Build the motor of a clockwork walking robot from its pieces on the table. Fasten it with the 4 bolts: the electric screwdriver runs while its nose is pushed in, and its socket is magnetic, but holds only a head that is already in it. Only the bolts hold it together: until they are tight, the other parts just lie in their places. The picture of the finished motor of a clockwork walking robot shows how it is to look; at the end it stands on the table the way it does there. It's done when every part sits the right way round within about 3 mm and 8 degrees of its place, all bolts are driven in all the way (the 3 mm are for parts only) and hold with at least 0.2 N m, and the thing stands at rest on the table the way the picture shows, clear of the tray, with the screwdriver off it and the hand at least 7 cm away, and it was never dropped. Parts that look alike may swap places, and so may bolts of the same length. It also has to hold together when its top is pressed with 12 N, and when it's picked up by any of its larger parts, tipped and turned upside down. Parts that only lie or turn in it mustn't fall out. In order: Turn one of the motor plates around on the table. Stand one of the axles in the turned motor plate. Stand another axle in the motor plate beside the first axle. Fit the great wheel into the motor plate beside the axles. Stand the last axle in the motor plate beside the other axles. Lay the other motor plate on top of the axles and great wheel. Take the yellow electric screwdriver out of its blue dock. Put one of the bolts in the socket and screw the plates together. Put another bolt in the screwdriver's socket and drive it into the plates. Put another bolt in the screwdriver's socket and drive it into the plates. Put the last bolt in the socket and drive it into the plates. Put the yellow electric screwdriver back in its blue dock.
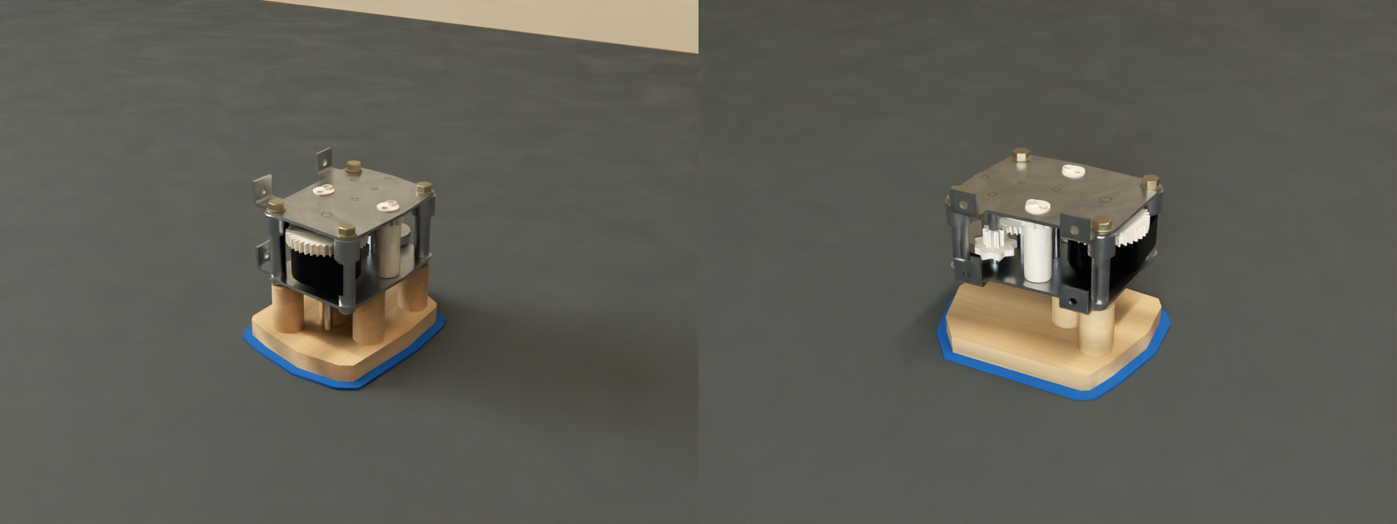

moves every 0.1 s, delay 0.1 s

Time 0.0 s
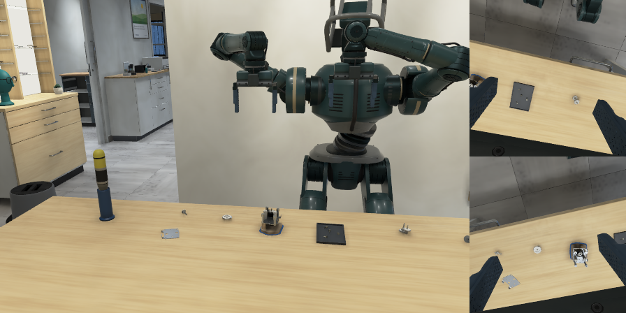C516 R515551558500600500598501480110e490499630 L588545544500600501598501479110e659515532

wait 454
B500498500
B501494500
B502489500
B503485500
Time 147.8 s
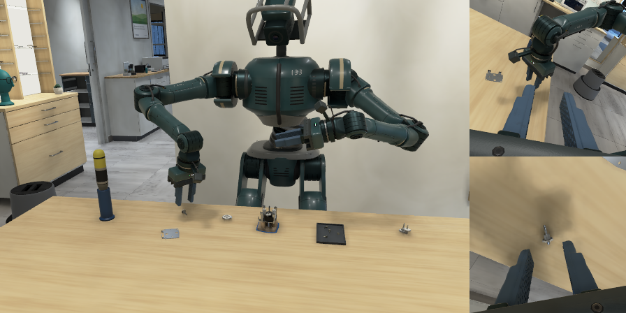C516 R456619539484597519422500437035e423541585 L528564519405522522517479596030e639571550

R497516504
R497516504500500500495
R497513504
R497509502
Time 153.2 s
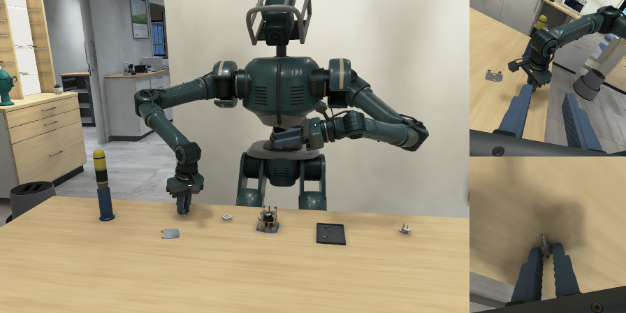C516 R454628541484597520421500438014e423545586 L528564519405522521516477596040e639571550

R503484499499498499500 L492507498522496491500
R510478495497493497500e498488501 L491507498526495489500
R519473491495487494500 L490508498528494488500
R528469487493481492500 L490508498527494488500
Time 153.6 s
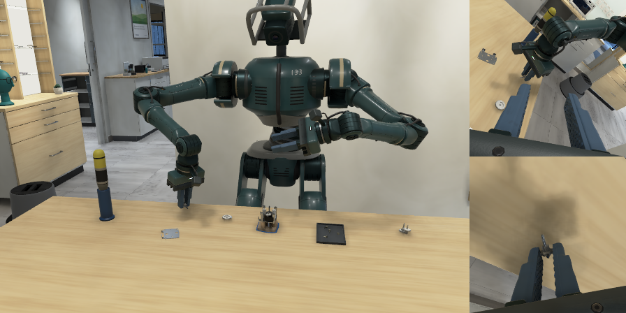C516 R456621540485597517424500435014e422541587 L525567518407527524507449586040e637568547

R533467485492477491500 L489508498524494489500
R536465484490474492500 L488507499518495492500
R537465484489474493500 L487507501513496494500
R537465484488474494500 L486507503508498496500
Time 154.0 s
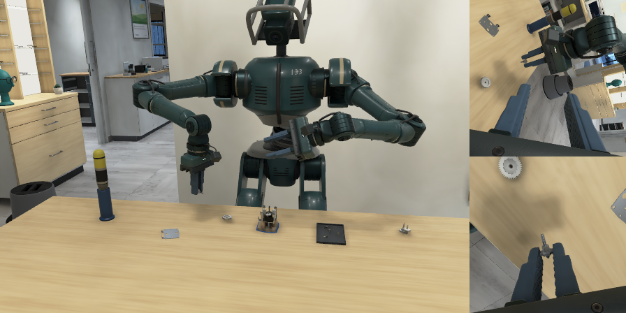C516 R471605533495600499454497411014e422535585 L519571518410533527490422561040e631565542

R536465484488475495500 L486505503
R536465484487475496500e507486492 L489504502
R537465484486475497500 L494502502500499500500e498500497
R536465485486476499500 L497501502
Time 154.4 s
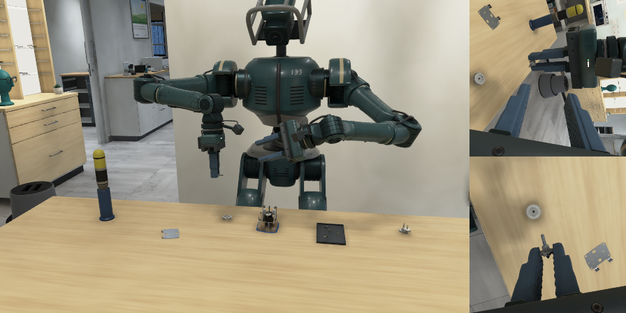C516 R486590526505598480489481403014e425530582 L514573519410534528487419557040e628566540

R534466485486477500500 L499499500
R526475488489482500500
R517484492493488500500
R508492497496494500500
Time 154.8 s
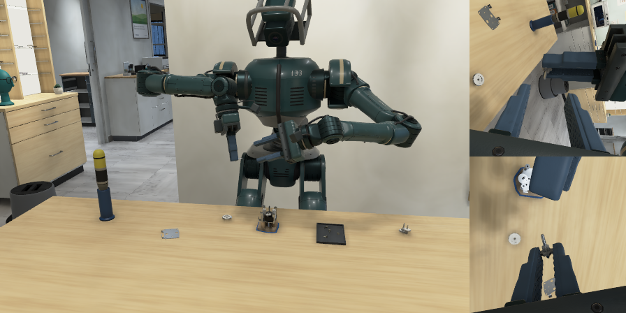C516 R499578520513593466518464408014e428526578 L514573519410534527487419557040e628565540

R503497499
hold
hold
hold
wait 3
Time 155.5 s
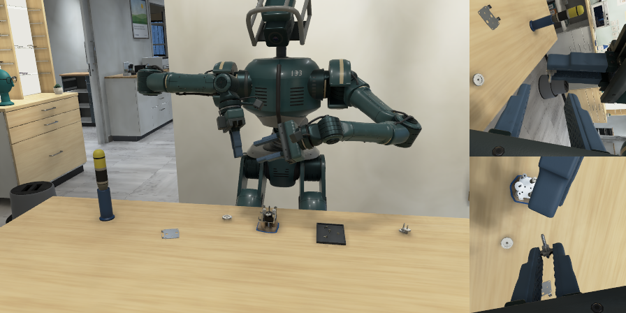C516 R500577520514592464520462410014e429526578 L514573519410534527487419557040e628565540

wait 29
L500500500500500500471
L499500501
L497501501
L494503503
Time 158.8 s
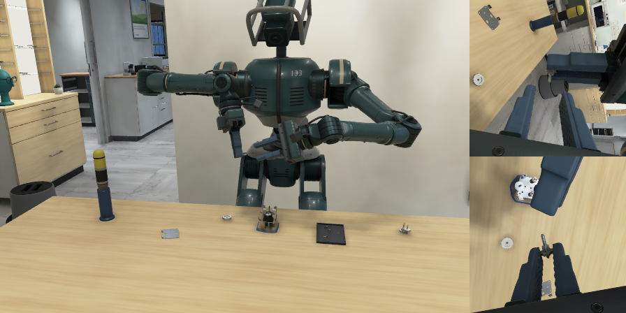C516 R500577520514592464520462410014e429526578 L513573519410534527487419557020e628565540

L490504504
L489505504499500500500
L489504504
L491503503
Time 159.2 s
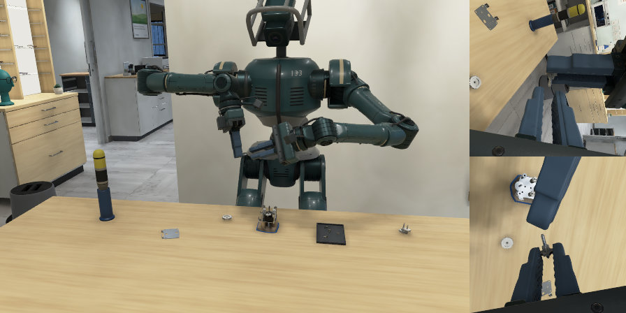C516 R500577520514592464520462410014e429526578 L509575521410534527487419558011e625566539

L493502502
L495502501
L496502501
L498501501
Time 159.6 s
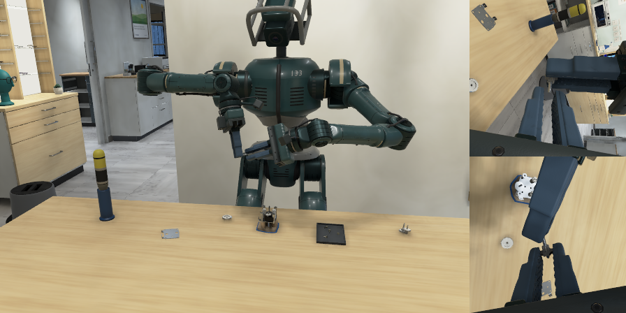C516 R500577520514592464520462410014e429526578 L507576522410534527487420558011e623567539

hold
hold
L500500500500500500489
hold
hold
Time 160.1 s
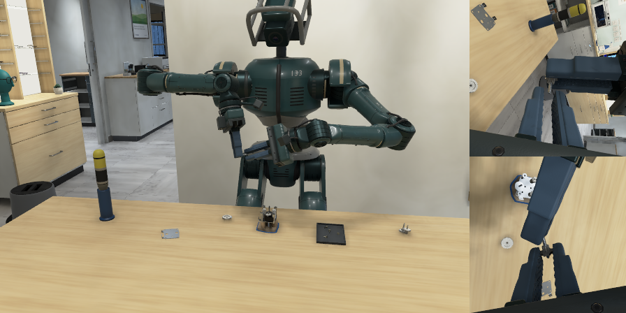C516 R500577520514592464520462410014e429526578 L506576522410534527487420558006e623567539

hold
hold
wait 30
R500500500500500500515
R500500500500500500512
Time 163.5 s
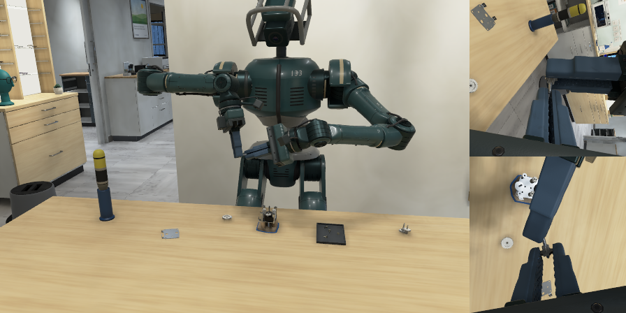C516 R500577520514592464520462410014e429526578 L506576522410534527487420558002e623567539

hold
hold
R499498500
R499496501
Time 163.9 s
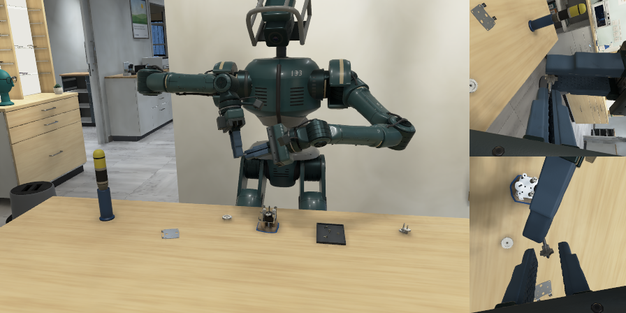C516 R500577520514592464520462410026e429526578 L506576522410534527487420558002e623567539

R498491503
R496486506
R489479507
R480472506
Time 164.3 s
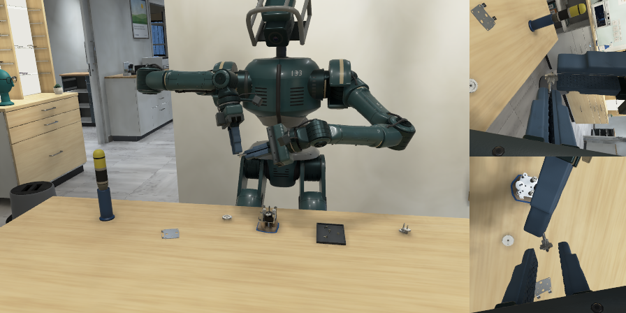C516 R499572521514592464521462410026e427523581 L506576522410534527487419558002e623567539

R471467506 L500501500498500500500
R466465506 L501502499494500500500
R470469506 L502504499488501499500
R479478504 L502506498480502497500
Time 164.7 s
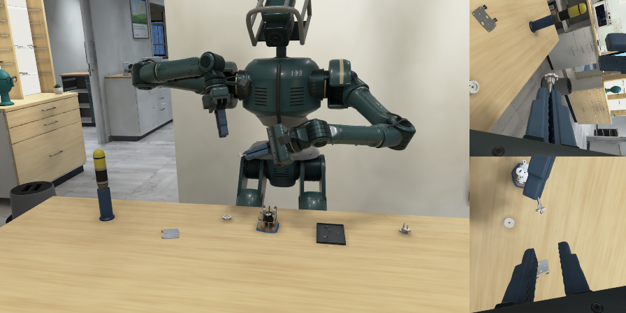C516 R486558524514592464520462410026e421520591 L507577522410536525487423563002e624566539

R488488502 L502509497474504496500
L503510497472505496500
R499499500 L504510497472506495500
R500500500 L504510497472506494500
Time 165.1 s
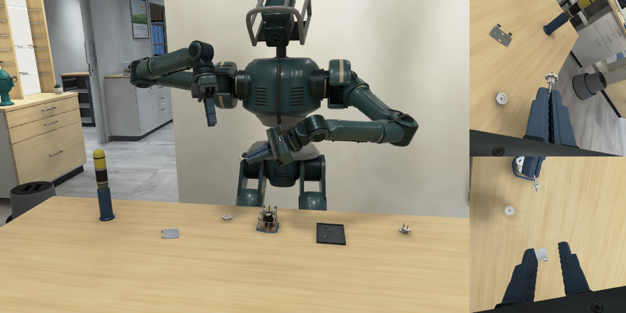C516 R482553525514592464521462410026e420520593 L507579521413546516488448584002e625563538

L503509497473507493500
L503509497473508492500
L504509497473509491500
L504509497474510490500
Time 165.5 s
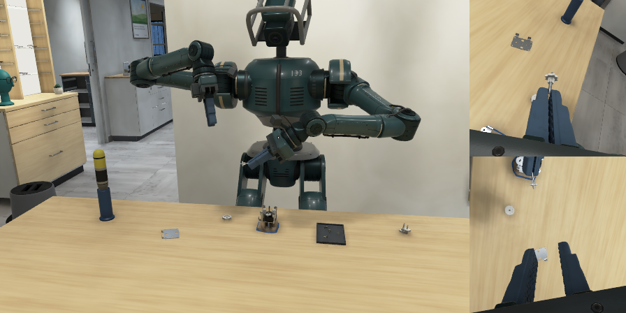C516 R482553525514592464520462410026e420520593 L509584520420559501496493600002e626557536

L504510497475510489500
L504510497475510489500
L505509497476511488500
L505509497477512487500e493485494
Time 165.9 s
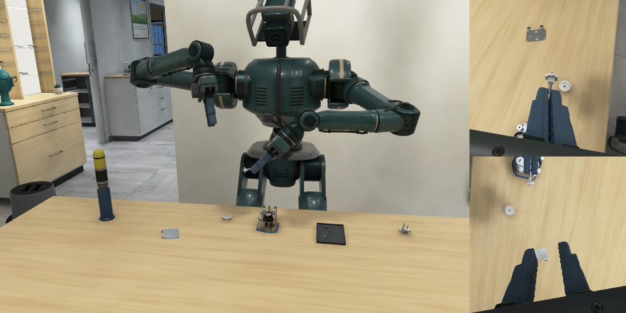C516 R482553525514592464520462410026e420520593 L510587519428568490511526596002e624554535

L505508497478513486500
L504508497478513485500
L504508497479513484500
L505508497480514483500
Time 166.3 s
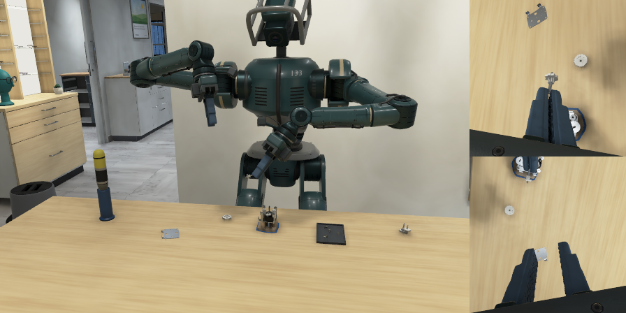C516 R482553525514592464520462410026e420520593 L512591518441577476539553575002e619547532

L505508497481515483500
L505508497482515482500
L505507498483514481500
L505507498484514481500
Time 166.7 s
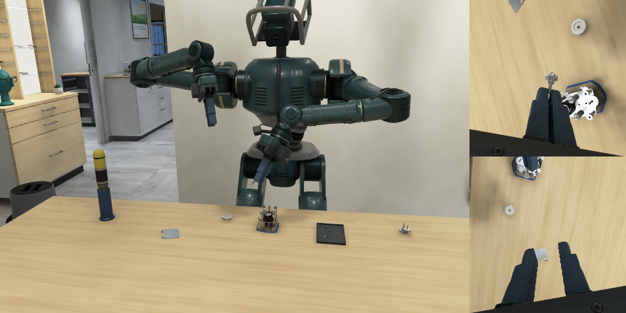C516 R482553525514592464520462410026e420520593 L514594517453581466563558551002e615543530

L505508498485515480500
L505508497486515479500
L505507497487515479500
L505507497488515478500
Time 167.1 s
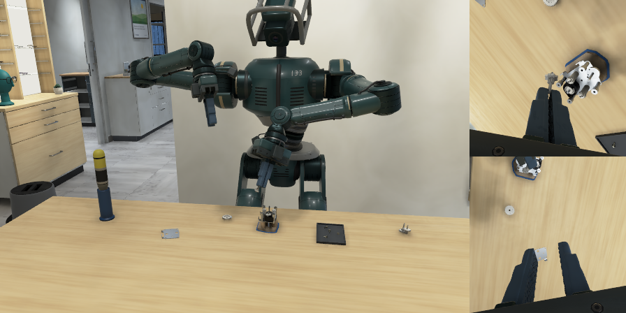C516 R482553525514592464520462410026e420520593 L516598516470584454589541518002e604535528

L506507498490515478500
L505507498491514479500
L504507498493511482500
L503507499495508486500
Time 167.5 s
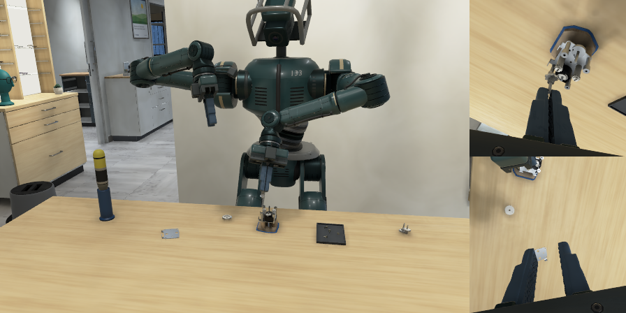C516 R482553525514592464520462410026e420520593 L518601515484583447599516495002e596532528

L502508500497505490500
L501508500499503495500
L500507500
L500505500
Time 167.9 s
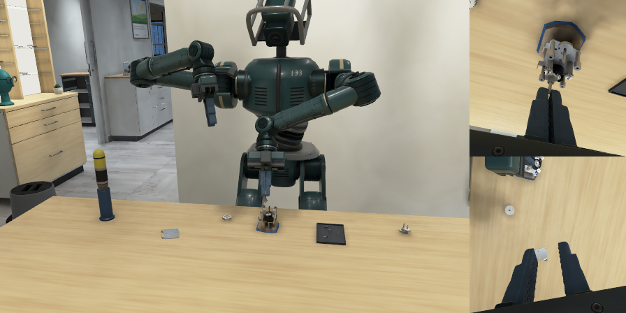C516 R482553525514592464520462410026e420520593 L519605515492582443599500486002e591531529

L500503500500500500500
hold
hold
hold
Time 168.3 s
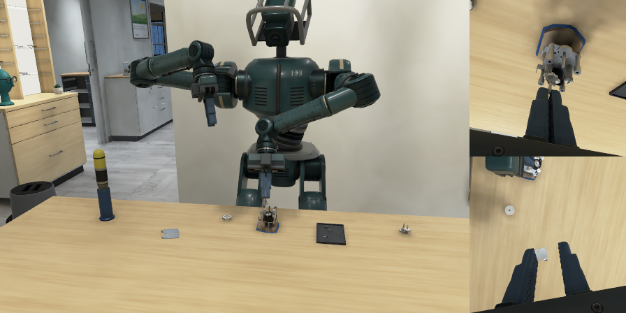C516 R482553525514592464520462410026e420520593 L519606515492582444599500486002e591532529

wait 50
L501501500499500500500
L501503500
L501506500
L500510500
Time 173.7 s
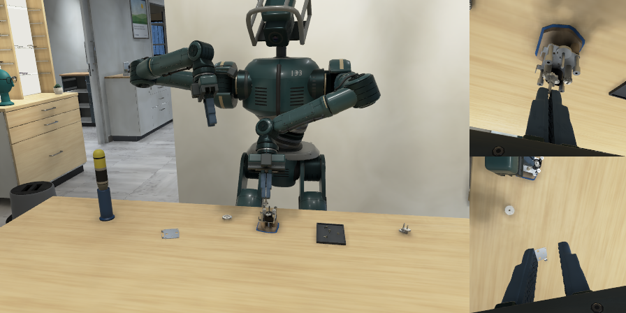C516 R482553525514592464520462410026e420520593 L519607515492582443599500486002e591532529

L500512500
L500512500
L499509500
L499506501
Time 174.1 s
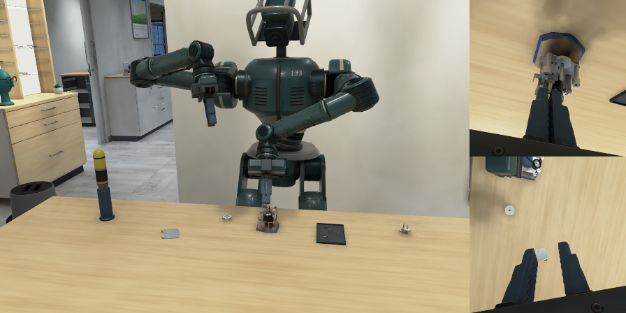C516 R482553525514592464520462410026e420520593 L519611515492582443599500486002e590535529

L499503500
hold
L500501500
hold
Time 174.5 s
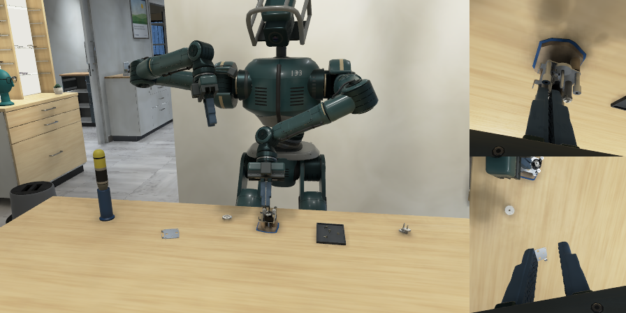C516 R482553525514592464520462410026e420520593 L519613515492582443599500486002e589536529

hold
hold
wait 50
L500500501
L500501501
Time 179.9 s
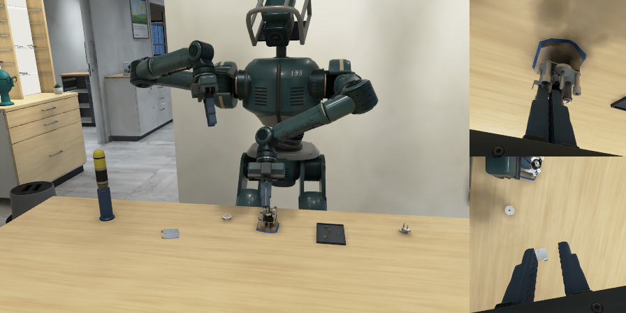C516 R482553525514592464520462410026e420520593 L519613515492582443599500486002e589536529

L500501500
L500501499
L500501499
hold
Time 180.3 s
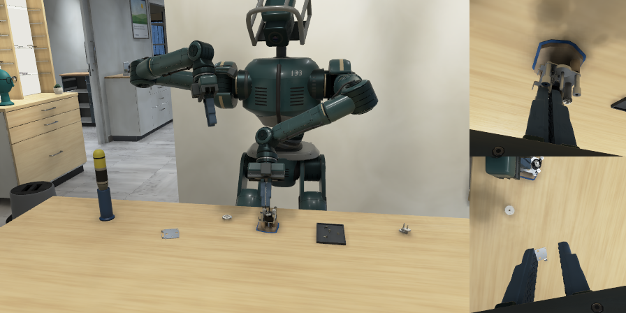C516 R482553525514592464520462410026e420520593 L519614515492582443599500486002e589536529

L500501501
hold
L499501501
hold
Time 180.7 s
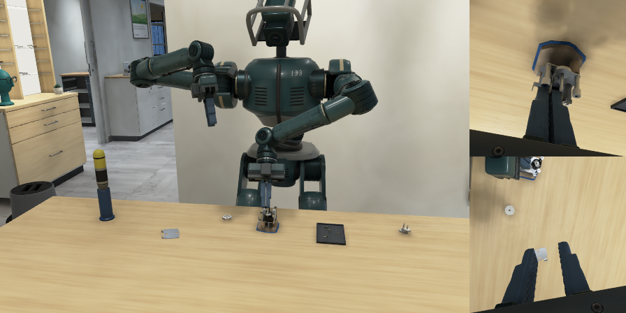C516 R482553525514592464520462410026e420520593 L519614515492582443599500486002e589537529

L499501500
L500501500
L501501500
hold
L502501500
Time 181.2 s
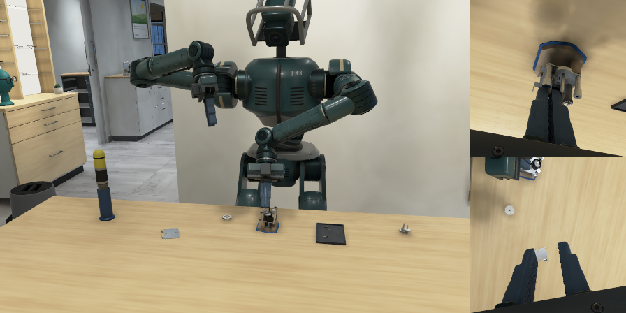C516 R482553525514592464520462410026e420520593 L519614515492582443599500486002e589537529

hold
hold
hold
L500501500
hold
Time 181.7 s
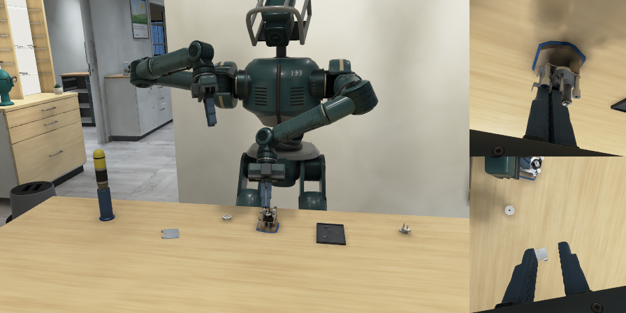C516 R482553525514592464520462410026e420520593 L519614515491582443599500486002e589537529

hold
hold
hold
hold
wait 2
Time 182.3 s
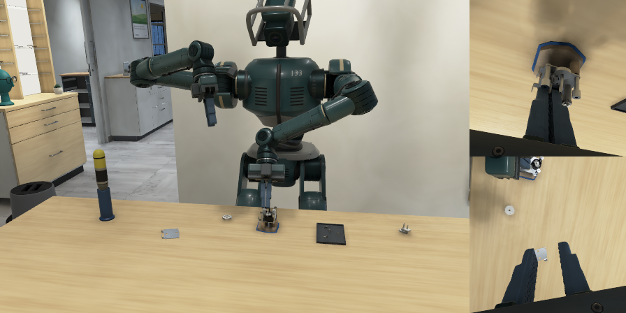C516 R482553525514592464520462410026e420520593 L519614515492582443599500486002e589537529

hold
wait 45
L500500500500500500514
L500500500500500500506
hold
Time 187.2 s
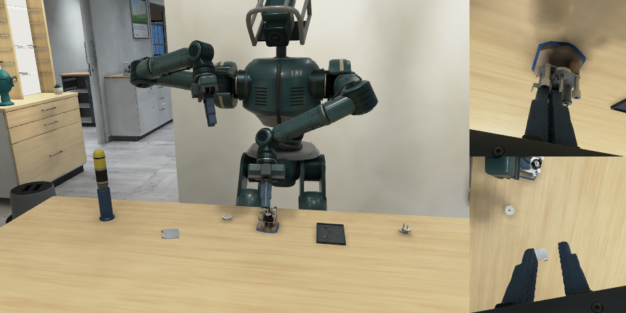C516 R482553525514592464520462410026e420520593 L519614515492582443599500486012e589537529

hold
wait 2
L500499500
L500498500
L500496500
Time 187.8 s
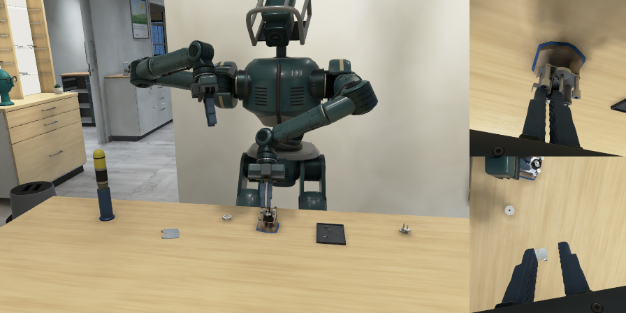C516 R482553525514592464520462410026e420520593 L519614515492582443599500486006e589537529

L500493500
L500488501
L500483503
L500482504500500500516
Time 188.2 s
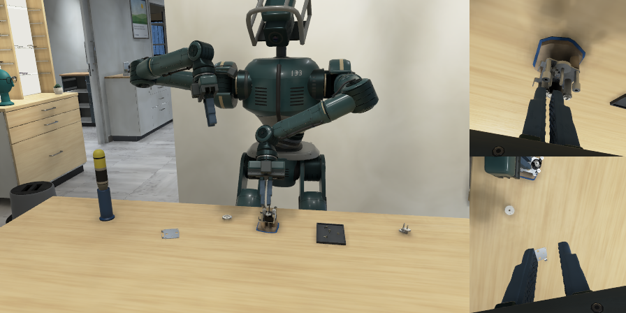C516 R482553525514592464520462410026e420520593 L519611516492582443599500486006e589535529

L501486503
L500491502
L500496501
hold
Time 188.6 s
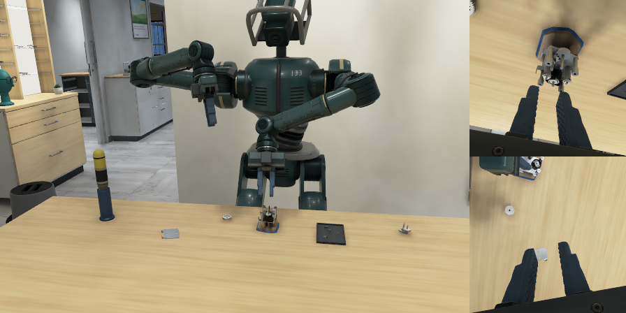C516 R482553525514592464520462410026e420520593 L519605517492582443599500486022e590531529

hold
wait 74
R500502500500499501520 L501499500
R501508500501498502500 L505495499503500500500
R502517501502495503500 L511489497506500499500
